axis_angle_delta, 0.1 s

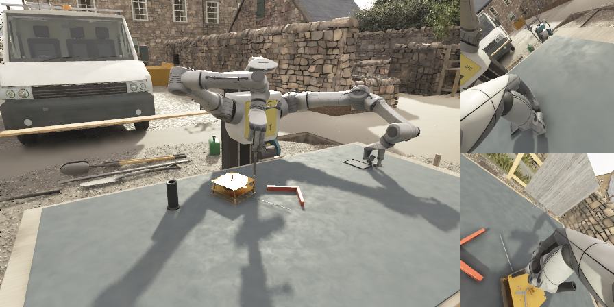R 582 -324 198, -7 -16 -99, 87 -49 2, 20, tips 14 25 134, 27 62 136, 8 61 136, -12 47 60. L 611 357 6, 0 0 -100, 100 -4 0, 1, tips 18 -38 122, 19 -63 124, 7 -47 80, -11 -44 71. Base. Camera 1468 -894 549, -84 43 -33, 46 89 -1

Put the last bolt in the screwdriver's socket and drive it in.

right position: 0.0 0.1 -0.2; rotation: -0.83 -0.49 0.27 0.1; gripper: 0.5; thumb: 0.4 2.8 -0.8; index: -0.3 -1.3 -0.5; middle: -0.2 -1.5 -0.7; ring: 0.0 -0.1 0.0
left position: 0.0 -0.1 0.0; rotation: 0.32 -0.49 0.81 0.1; gripper: 0.2; thumb: 0.0 0.0 0.0; index: -0.1 0.0 0.0; middle: 0.0 0.0 0.0; ring: 0.0 0.0 0.0
base: 0.0 0.0 0.0
